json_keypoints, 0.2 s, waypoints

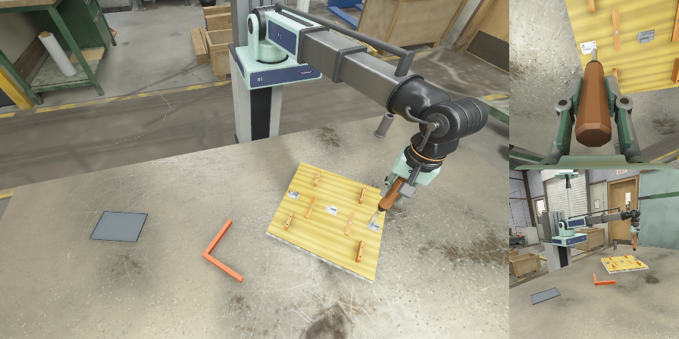R 812 81 185, 1 1 -100, -77 -63 -1, 27. Base. Camera 1029 -334 670, -61 16 -77, 26 96 -1
{"arm": {"points": [810.2, 80.2, 304.8, 829.8, 96.4, 185.2, 793.3, 66.5, 184.5]}, "base": [0.0, 0.0, 0.000]}

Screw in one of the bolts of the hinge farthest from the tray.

{"arm": {"points": [812.8, 80.3, 301.8, 825.7, 89.3, 182.0, 802.9, 70.5, 181.7]}}
